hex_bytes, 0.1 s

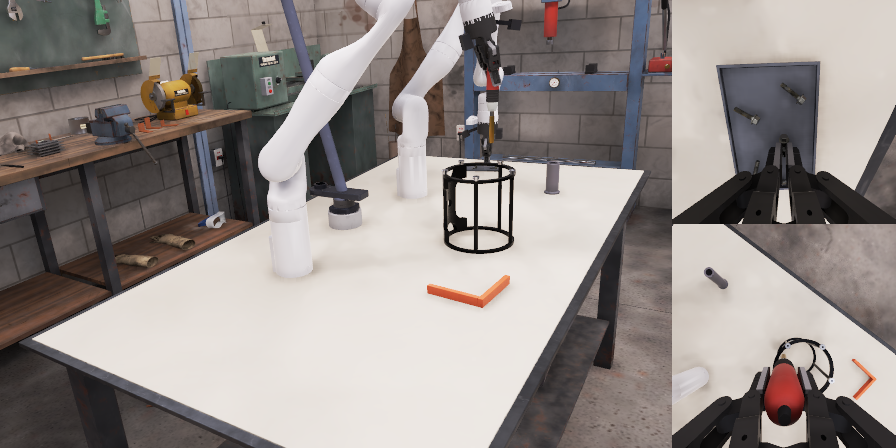R 379 172 1487, 26 97 1, 6 0 -100, 31. L 529 558 2146, -1 100 0, 37 1 93, 4. Camera 588, -3 34 94, 100 8 0

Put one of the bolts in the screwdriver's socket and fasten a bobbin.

800800800800800800FC17FF7DC7A17F27E6856FF4
